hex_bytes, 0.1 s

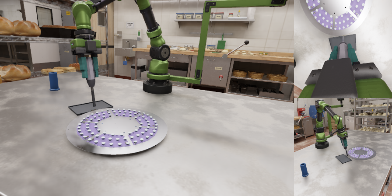R -204 123 639, 14 98 -15, -73 0 -68, 30. Camera 263, 2 30 95, 100 -5 0

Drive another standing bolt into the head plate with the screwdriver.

7FE7FC81B800800800FE1
